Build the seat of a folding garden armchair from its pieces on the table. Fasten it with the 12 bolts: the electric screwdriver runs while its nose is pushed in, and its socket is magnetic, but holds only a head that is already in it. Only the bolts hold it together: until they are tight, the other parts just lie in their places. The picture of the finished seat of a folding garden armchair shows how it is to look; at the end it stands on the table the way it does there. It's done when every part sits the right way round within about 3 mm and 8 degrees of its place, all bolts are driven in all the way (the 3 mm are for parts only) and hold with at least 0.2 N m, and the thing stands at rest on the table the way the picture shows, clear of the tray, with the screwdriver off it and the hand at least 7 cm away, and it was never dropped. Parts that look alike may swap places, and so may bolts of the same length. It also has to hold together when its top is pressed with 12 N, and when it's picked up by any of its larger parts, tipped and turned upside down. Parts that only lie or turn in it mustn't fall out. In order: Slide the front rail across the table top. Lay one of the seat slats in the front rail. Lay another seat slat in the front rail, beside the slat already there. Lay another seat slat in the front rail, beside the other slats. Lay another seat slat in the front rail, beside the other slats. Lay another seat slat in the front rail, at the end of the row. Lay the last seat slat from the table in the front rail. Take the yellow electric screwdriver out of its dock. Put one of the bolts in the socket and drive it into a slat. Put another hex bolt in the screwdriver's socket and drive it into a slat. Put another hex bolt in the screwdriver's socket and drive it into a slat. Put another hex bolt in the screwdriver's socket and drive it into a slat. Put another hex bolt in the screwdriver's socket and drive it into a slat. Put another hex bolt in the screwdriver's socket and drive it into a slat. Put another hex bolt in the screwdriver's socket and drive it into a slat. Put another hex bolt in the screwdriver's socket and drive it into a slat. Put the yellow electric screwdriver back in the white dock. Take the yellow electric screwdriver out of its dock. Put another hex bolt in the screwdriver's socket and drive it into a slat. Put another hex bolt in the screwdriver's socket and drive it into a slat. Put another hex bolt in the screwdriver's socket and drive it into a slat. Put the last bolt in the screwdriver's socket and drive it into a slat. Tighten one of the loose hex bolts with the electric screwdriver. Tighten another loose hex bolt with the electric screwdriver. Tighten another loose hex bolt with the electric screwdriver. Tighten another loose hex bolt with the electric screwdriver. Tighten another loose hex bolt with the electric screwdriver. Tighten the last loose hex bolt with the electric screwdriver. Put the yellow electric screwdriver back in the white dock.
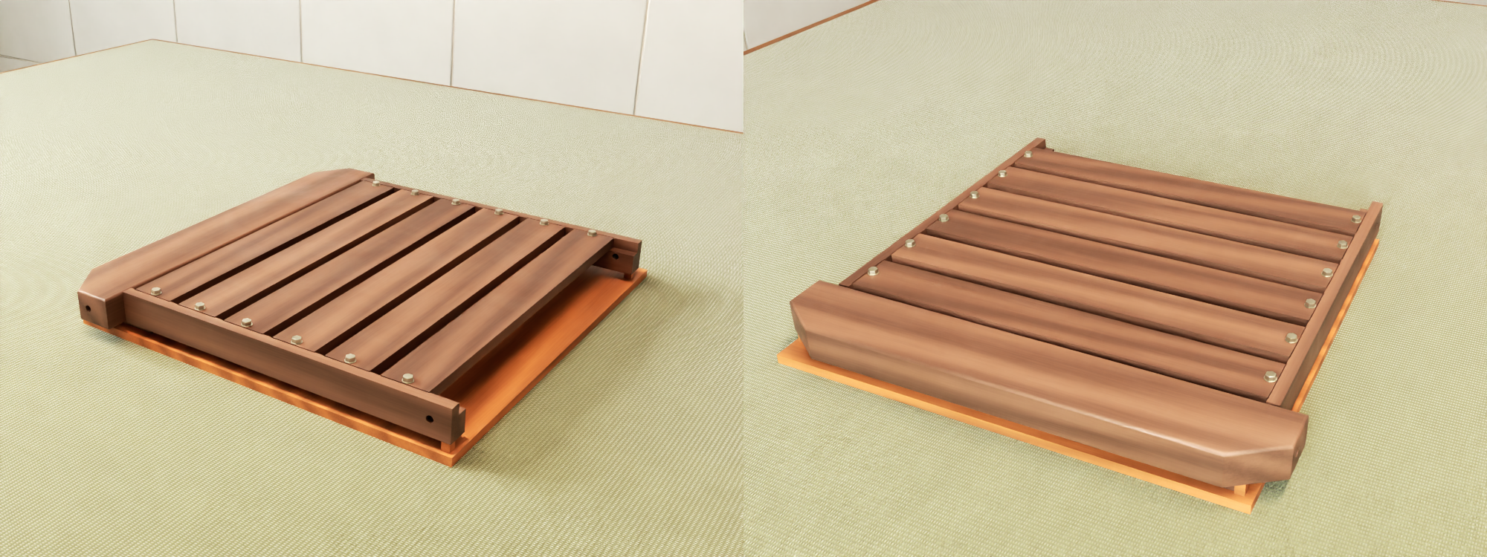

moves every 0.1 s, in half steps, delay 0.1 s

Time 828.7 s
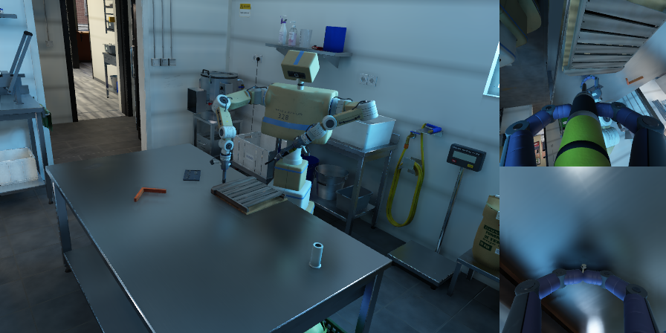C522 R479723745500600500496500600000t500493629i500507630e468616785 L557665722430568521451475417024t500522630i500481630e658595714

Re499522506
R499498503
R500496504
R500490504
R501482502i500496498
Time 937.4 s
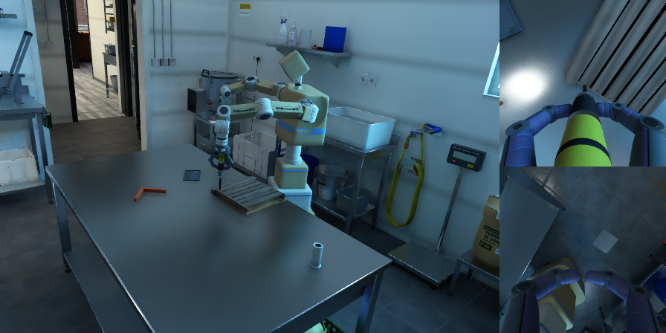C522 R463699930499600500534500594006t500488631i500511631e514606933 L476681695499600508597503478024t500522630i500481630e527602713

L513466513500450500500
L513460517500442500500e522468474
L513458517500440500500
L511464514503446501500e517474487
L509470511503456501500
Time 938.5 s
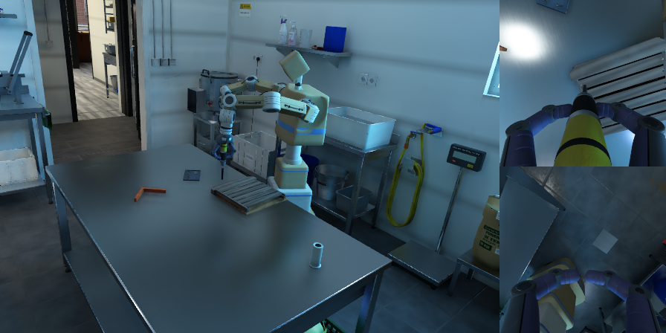C522 R463699930499600500534500594006t500488631i500511631e514606933 L478670700494600506590503543024t500522630i500481630e536591704

B500500501
B500499507
B500499515
B500498524
B500497532
B499496541
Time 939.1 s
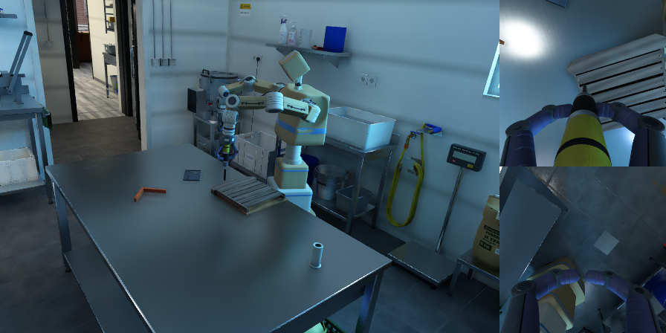C522 R459699926499600500530500595006t500488631i500511631e509606931 L482670696493600505589503546024t500522630i500481630e540591702

B499496549
B500495556
B500494563
B500494568
L506496501500498500500 B500494575
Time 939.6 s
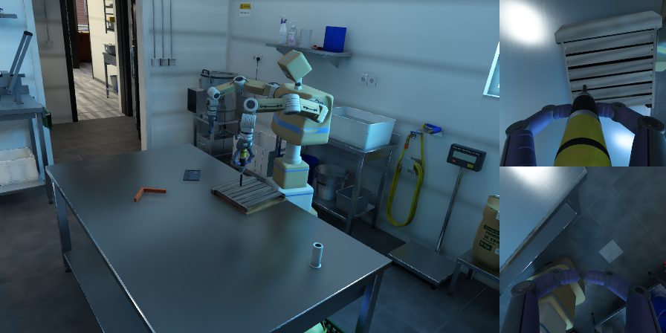C522 R441699903499600500512500599006t500488631i500511631e490606917 L506670682493600504579503561024t500522630i500481630e562591698

B499493577
B499492583
B500493584
L502496503 B500493586
B500492586
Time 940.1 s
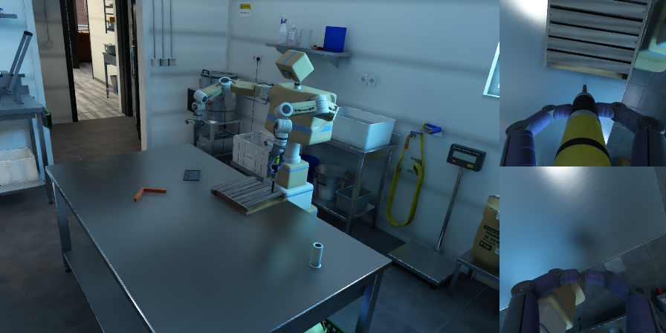C522 R422699862499600500483500599006t500488631i500511631e465606889 L548669668492600502557503582024t500522630i500481630e596591700

B499492587
B499492585
B500493582
B500493581
B500494574
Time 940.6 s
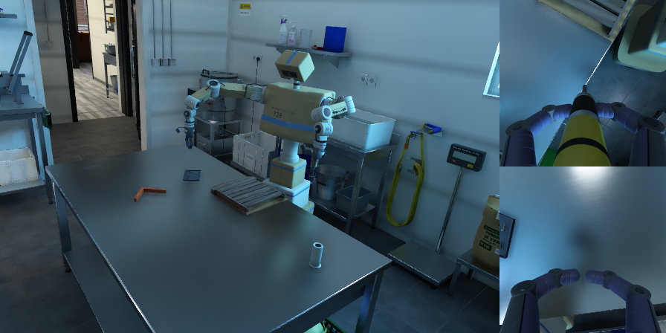C522 R416699813499600499454500589006t500488631i500511631e448606852 L595669668491600499530503595024t500522630i500481630e631591712

B500494570
B499494565
B499494559
B500495551
B500496544
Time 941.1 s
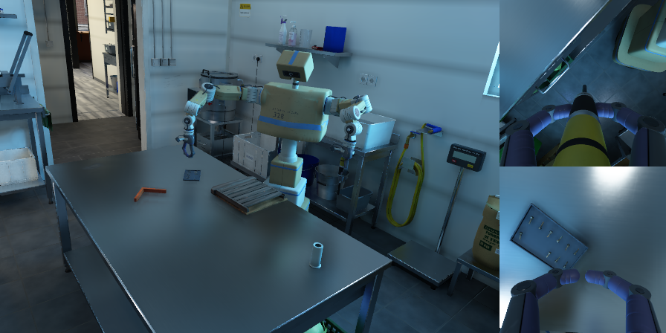C522 R422699775500600500434500575006t500488631i500511631e443606820 L631670677492600497505503600024t500522630i500481630e655591730

B500497535
B500498527
B500499518
B499499510
hold
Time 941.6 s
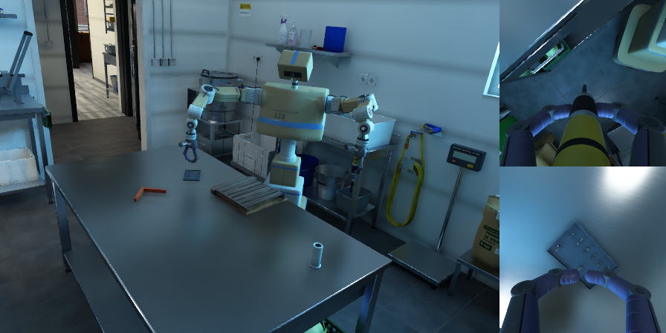C522 R428699757500600499425500566006t500488631i500511631e444606805 L647670685492600496493503600024t500522630i500481630e665591740

hold
hold
hold
hold
hold
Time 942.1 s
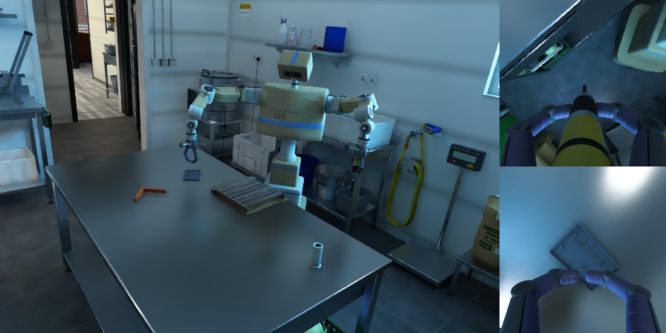C522 R428699756500600499425500566006t500488631i500511631e444606804 L648670686492600496493503600024t500522630i500481630e666591741

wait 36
R500498504 L499496506500502500500
R499510517500506500500 L483496511499512503500
R494524532500514500500 L469494518499524506500
R490540547500522500500 L456494523497534507500
R488548552500524500500 L450496525497540507500
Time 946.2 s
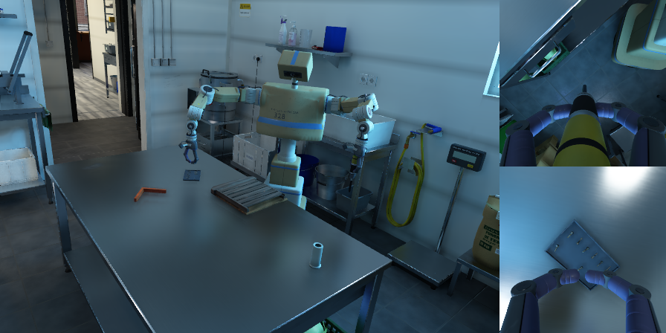C522 R428702759500600499428500569006t500488631i500511631e443608807 L644669687490599497501504600024t500522630i500481630e666591741

R490548544500520500500 L446496527497542507500
R494544532500514500500 L444496528496542509500
R496540519500508500500 L445496525496540509500
R499538513500504500500 L445496525496540509500
R502532506 L444496528494542509500
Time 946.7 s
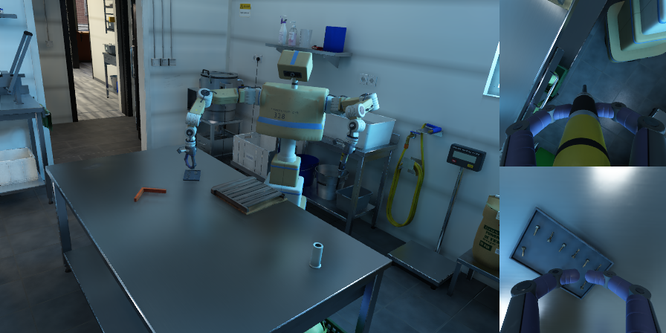C522 R425714768500600500439500580006t500488631i500511631e440614812 L630669693483599498536508593024t500522630i500481630e668590742

R501526502498502501500 L447496529494542509500
R501514502 L450496529494540509500e492496498
L450496525492538510500
L448496526492540510500
L448498526492540510500
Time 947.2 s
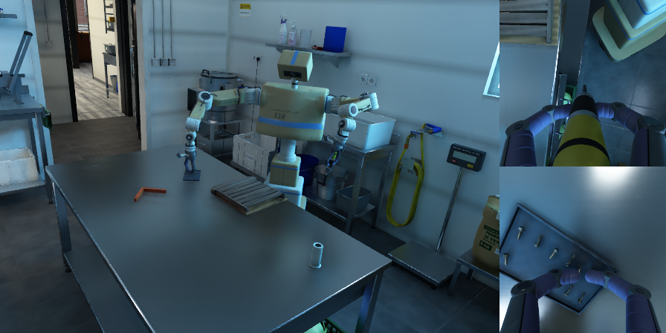C522 R425721769500600500440500580006t500488631i500511631e441617811 L615669700476597500567517573024t500522630i500481630e667589742

L445496525492540510500
L445494525490540511500
L445496525488540510500e481498496
R504496502 L447498524488538510500
L448496523489538509500
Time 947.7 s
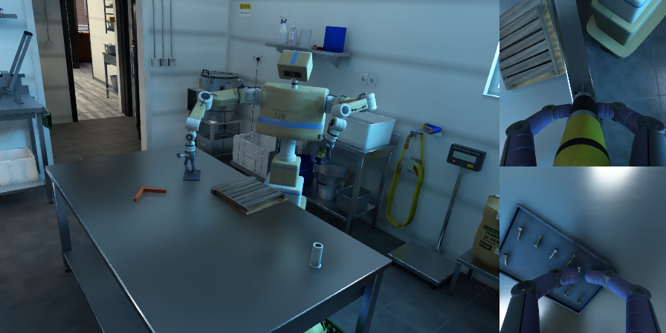C522 R425721769500600500440500580006t500488631i500511631e441618811 L600669706468595502586529542024t500522630i500481630e664590741

L450494525488538510500
L450496525488538510500
L448498526486538511500
L447498524486538511500
L450496525486538511500
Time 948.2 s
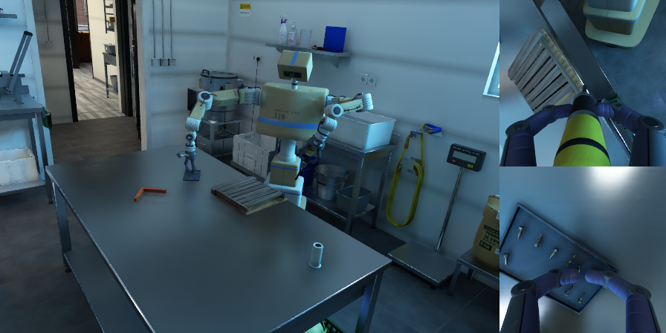C522 R425721769500600500440500580006t500488631i500511631e441618811 L586669712460592504592539506024t500522630i500481630e659590739

L450496525486536511500e472498494
L448496526483536511500
L448496526483536511500
L449496528484536512500
L450496525483536513500
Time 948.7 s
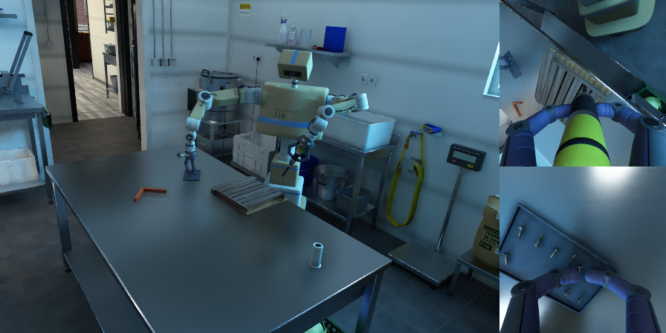C522 R425721769500600500440500580006t500488631i500511631e441617810 L571670719454588506584546470024t500522630i500481630e652591738

L448498526480536513500
L448496526481534512500
L447494524481534512500
L448496523479534511500e462500500
L448498526477534512500
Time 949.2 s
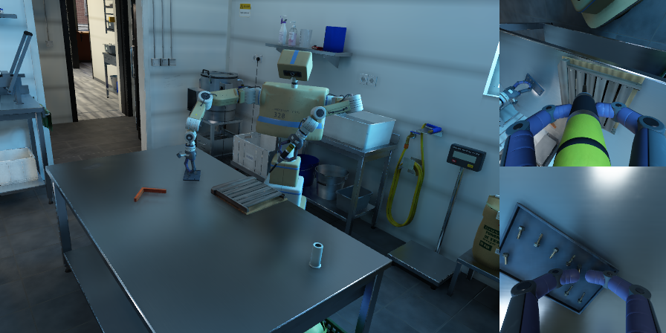C522 R425721769500600500440500580006t500488631i500511631e441617811 L556669725446584508563547438024t500522630i500481630e645592737

L447496529478534514500
L449494528480534513500
L450494525477532512500
L450496522477532512500
L448496523477532512500
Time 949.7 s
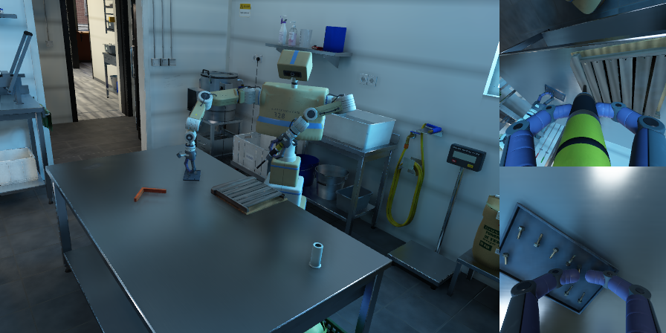C522 R425721769500600500440500580006t500488631i500511631e441617811 L542669731440580510535537414024t500522630i500481630e635593738

L448496523475532513500
L448494523475530513500e459504510
L448494523475530513500
L450494525475530513500
L451496527475530513500
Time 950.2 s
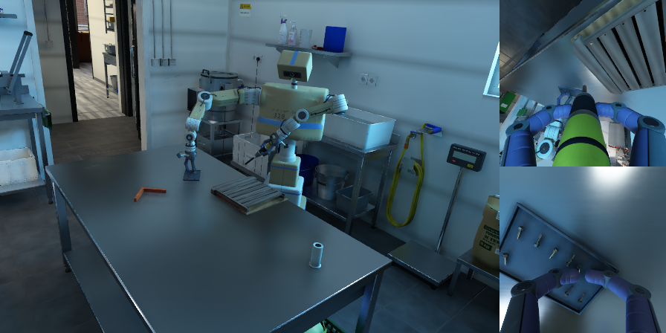C522 R425721769500600500440500580006t500488631i500511631e441618811 L527669737435575511505520402024t500522630i500481630e625595740

L459498521479524511500
L470496517483518511500
L485494510490510506500
hold
hold
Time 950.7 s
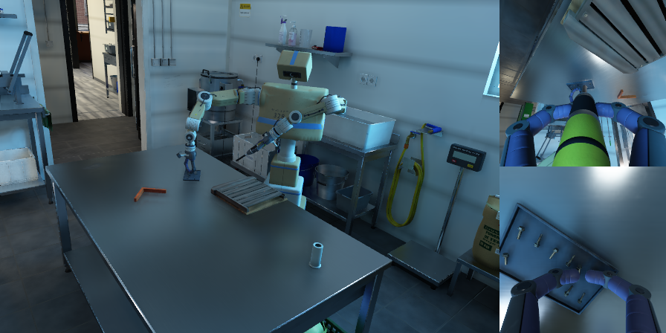C522 R425721769500600500440500580006t500488631i500511631e441617811 L517669742430571513484503401024t500522630i500481630e618597742

hold
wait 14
R502494503
R504476502
R504456502
R504446502
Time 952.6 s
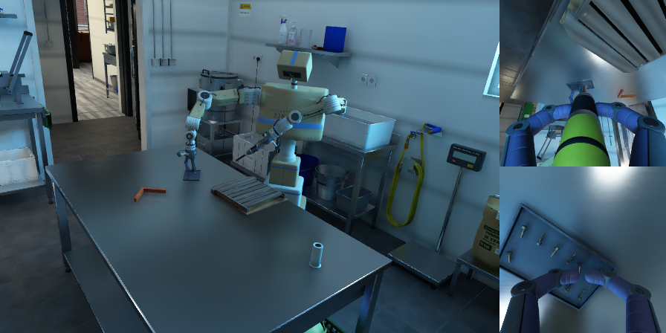C522 R425718769500600500440500580006t500488631i500511631e441617812 L516669742430571513484502401024t500522630i500481630e618597742

R504446502
R504464502
hold
hold
hold
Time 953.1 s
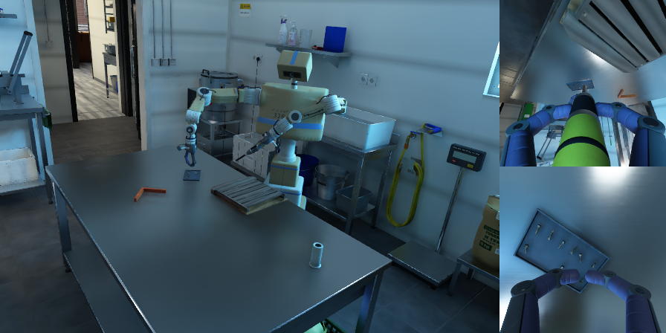C522 R425710769500600499440500580006t500488631i500511631e439612815 L517669742430571513484502401024t500522630i500481630e618597742

hold
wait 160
R506502501
R507516500500502500500
R508528497
R508532497
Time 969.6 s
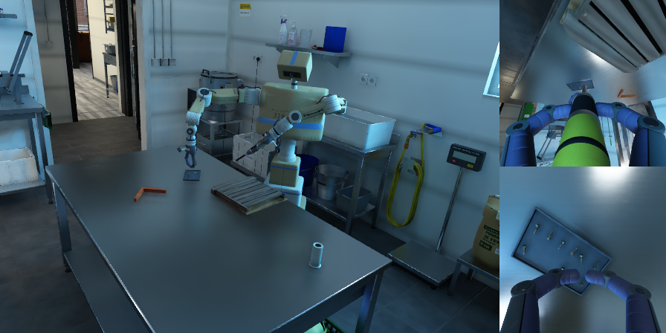C522 R426712769500600500441500581006t500488631i500511631e440613814 L517669742430571513484502401024t500522630i500481630e618597742

R504532500
R501528502
R502520503
hold
hold
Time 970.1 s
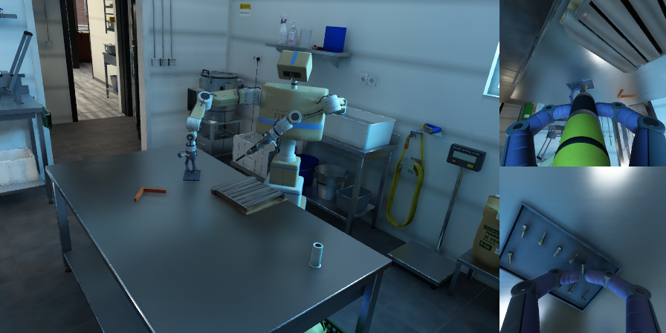C522 R426720768500600500441500581006t500488631i500511631e441617811 L517669742430571513484502401024t500522630i500481630e618597742

hold
hold
hold
R501496502
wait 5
R503498501
R501502502
R501504502
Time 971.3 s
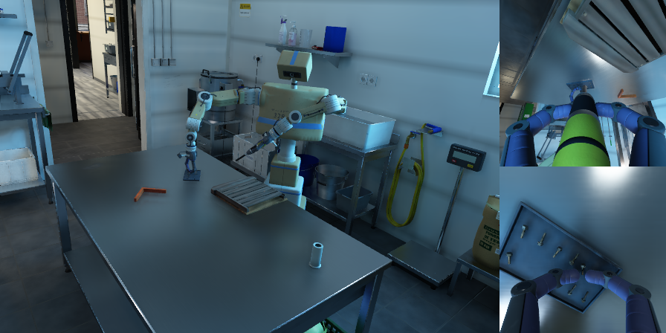C522 R426721768500600500441500581006t500488631i500511631e441618811 L517669742430571513484502401024t500522630i500481630e618597742

R502502503
hold
R502498503500502500500t500503500i500496500
Rt500505500i500495500
hold
Rt500504500i500496500
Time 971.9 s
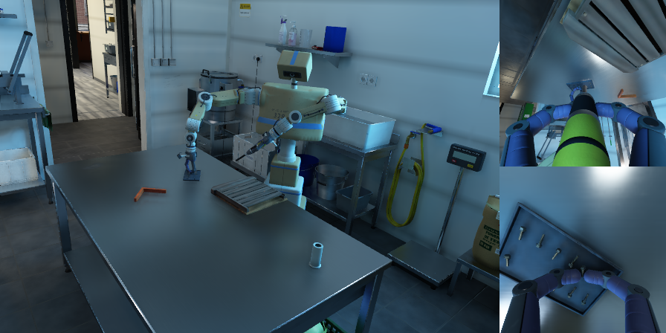C522 R426722768500600500442500581001t500491630i500508630e441618810 L517669742430571513484502401024t500522630i500481630e618597742

Rt500499500i500499500
Rt500501498i500496497
Ri500495497
R504498502t500503498
Rt500503499
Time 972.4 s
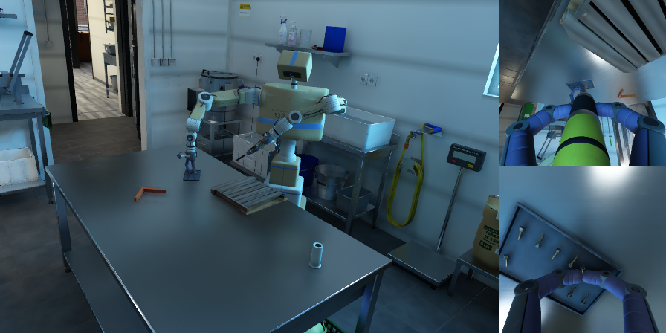C522 R426722768500600500442500581000t500492629i500506630e441618810 L516669742430571513484502401024t500522630i500481630e618597742

hold
hold
R502494503
R502488503
R502480503
